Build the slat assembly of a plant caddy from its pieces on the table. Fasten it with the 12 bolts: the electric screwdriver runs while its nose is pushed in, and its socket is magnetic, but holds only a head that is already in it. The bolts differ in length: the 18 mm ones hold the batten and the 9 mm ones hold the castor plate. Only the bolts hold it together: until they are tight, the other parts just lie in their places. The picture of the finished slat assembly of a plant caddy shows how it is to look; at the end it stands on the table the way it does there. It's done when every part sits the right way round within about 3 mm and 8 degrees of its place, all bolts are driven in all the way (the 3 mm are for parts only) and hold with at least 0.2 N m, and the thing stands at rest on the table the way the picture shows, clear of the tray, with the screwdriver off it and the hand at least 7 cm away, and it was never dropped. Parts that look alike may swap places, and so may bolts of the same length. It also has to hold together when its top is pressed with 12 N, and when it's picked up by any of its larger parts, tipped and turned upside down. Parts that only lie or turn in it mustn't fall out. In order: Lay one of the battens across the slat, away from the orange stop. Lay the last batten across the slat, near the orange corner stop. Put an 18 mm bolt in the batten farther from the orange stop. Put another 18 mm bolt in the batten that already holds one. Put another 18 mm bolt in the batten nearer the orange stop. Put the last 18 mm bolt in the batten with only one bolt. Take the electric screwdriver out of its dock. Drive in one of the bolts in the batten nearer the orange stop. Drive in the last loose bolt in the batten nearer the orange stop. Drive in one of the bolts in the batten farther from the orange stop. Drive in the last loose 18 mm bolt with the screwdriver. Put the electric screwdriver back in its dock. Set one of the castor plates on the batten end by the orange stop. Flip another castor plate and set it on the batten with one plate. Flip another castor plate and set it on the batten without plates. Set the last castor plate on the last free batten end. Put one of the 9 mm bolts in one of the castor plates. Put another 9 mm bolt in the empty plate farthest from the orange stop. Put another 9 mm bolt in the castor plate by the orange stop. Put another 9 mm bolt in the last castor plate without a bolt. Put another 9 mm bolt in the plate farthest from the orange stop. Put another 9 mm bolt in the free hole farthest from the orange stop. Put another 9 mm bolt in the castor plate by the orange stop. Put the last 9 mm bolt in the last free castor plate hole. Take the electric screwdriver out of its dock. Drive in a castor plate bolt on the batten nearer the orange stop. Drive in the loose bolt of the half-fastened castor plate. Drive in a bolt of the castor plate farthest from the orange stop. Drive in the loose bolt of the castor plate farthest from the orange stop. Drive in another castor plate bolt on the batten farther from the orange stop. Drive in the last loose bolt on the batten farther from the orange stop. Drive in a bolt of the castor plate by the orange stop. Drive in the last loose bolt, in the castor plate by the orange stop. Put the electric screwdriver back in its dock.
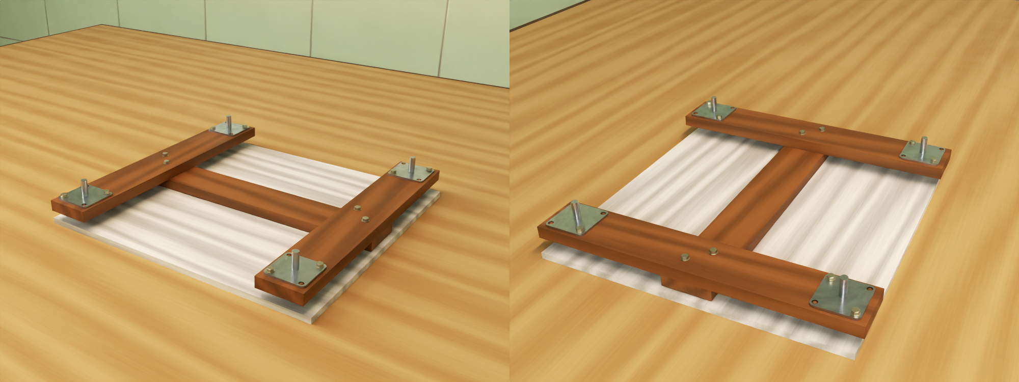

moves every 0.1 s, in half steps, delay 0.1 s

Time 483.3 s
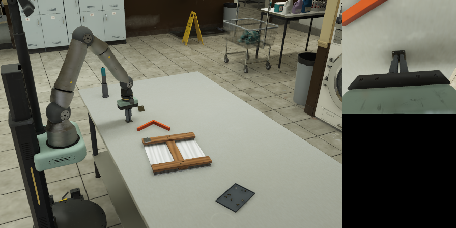C527 R438725675501600501413501451005e393595640

R522434491500482500500
R540422481500472500500
R563434469500466500500
R582460459500460500500
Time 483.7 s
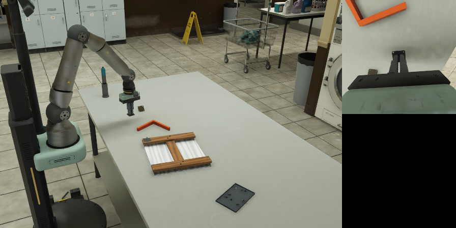C527 R443712673501600501421501439005e390591633

R593482458500460500500
R596494456500460500500
R596500456500460500500
R597502453500460500500
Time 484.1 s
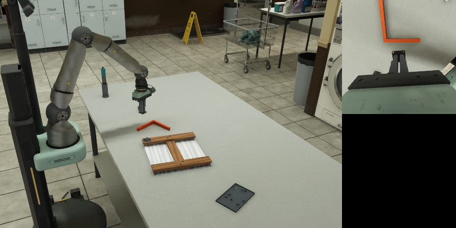C527 R463706663500600501443501418005e399593630

R597502453500460500500
R601502456499460498500
R599498457499460498500
R596496456500460500500
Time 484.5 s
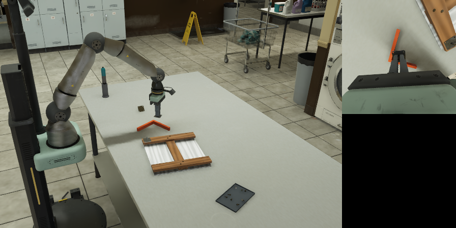C527 R485707653499600501471501404005e413600628

R594498455500460500500
R592502456501462497500
R585504460501464497500
R578508463500466500500
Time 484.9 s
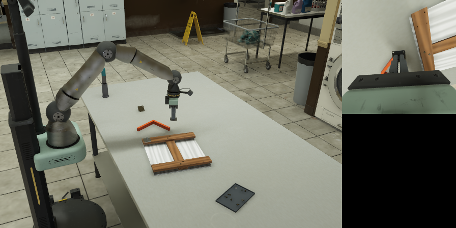C527 R506706643499600501501501400005e427609623

R562516472500472500500
R543526479500480500500
R527526488499486498500
R515524494499490498500
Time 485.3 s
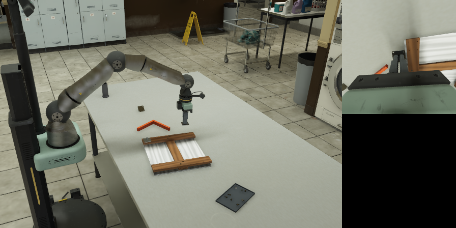C527 R521711636499600501524501403005e438621619

R505512497
hold
R500500500
hold
hold
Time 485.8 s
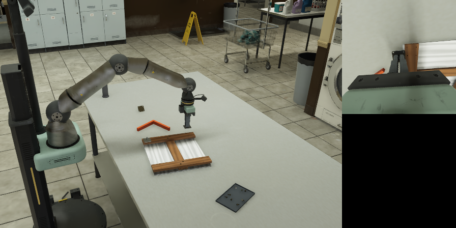C527 R522713635499600500527500404005e439622619

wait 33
R502504492
R511510474
R515514460502500499500
R515516460
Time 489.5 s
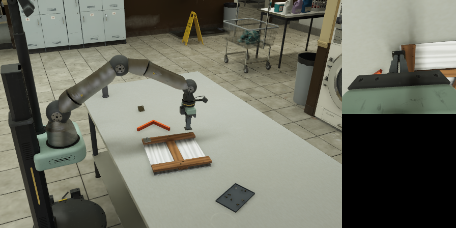C527 R524715630500600501527501404005e441624617

R513516468
R508516480
R502512490
R501510497
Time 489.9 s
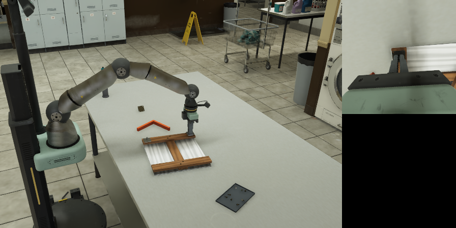C527 R526718625500600501527501404005e442626615

R500510500
hold
hold
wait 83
R501504502501500502515
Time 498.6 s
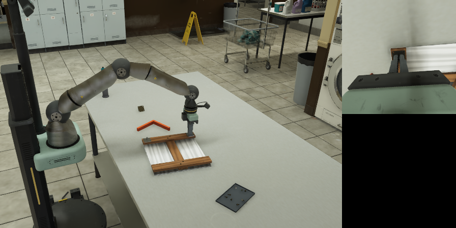C527 R526719625500600501527501404005e443626615

R501504502501500502513
R500502500500500500500
hold
R500494500
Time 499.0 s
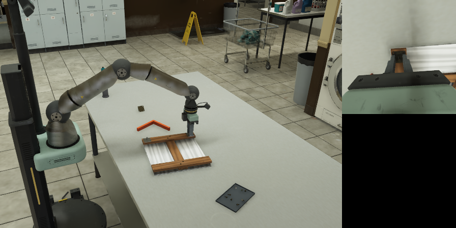C527 R526719625499600501527501404020e443627614

R501478502500496500500
R497458506498488505503
R482442521495472512500
R464440539491458518500
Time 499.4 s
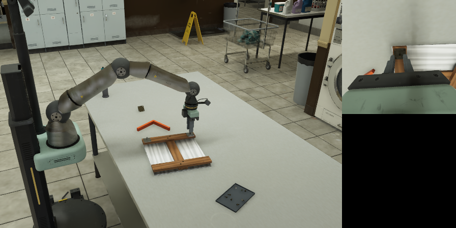C527 R524711628495600499538501407023e442625615

R446464560490454519500
R434494576489456517506
R430504578488458515500
R432502577487458514505
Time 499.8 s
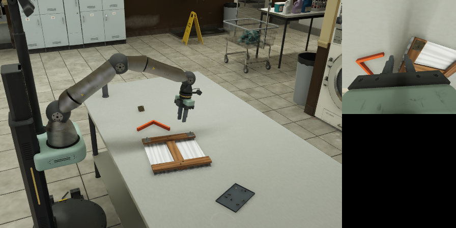C527 R511707643484598487567501425029e437621624

R435502578487460514500
R433498579484460513504
R431496579483458511500
R430496582484458508505
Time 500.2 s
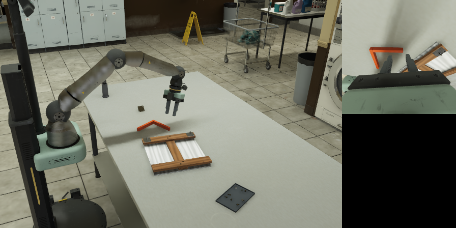C527 R498707658482594472585501447038e434620633

R429498580481460508500
R431500579481460508505
R433502579482458505500
R435502578481458503504
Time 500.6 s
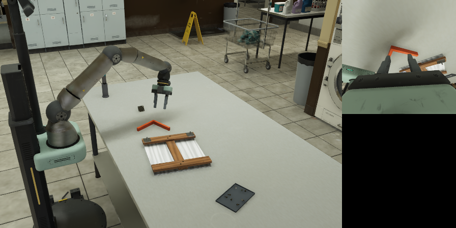C527 R480706678490588453598500481048e424619649

R438500576481458503500
R438502576480460501505
R435502573481460499500e464514551
R434504571483460498503
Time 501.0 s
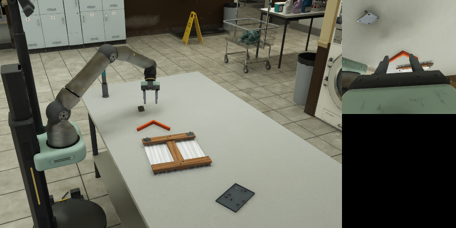C527 R466707696507580440599501513057e416622661

R444508561485466497500
R456514553486472496500
R470524538489476497500
R479530525494482497500
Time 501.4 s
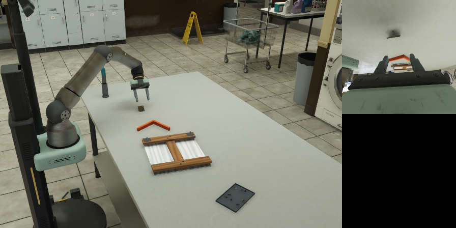C527 R456709707522573436594501533060e410625669

R489528513496488497500
R494520506497492499500
R496510502
hold
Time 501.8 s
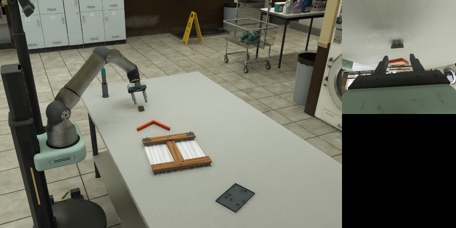C527 R454714709529571436591500541060e408628673

R500500500
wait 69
R500502500497500499503
R500508500488502495500
R498516501478502489493
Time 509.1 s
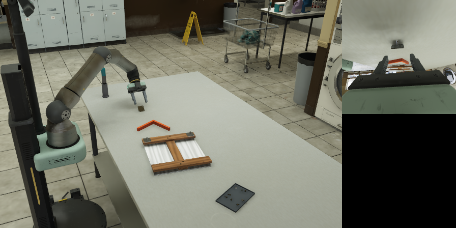C527 R454714709529570435591501541063e408629674

R496522502470502486500
R497524499467504486493
R500526500473502487500
R500524500482500491500
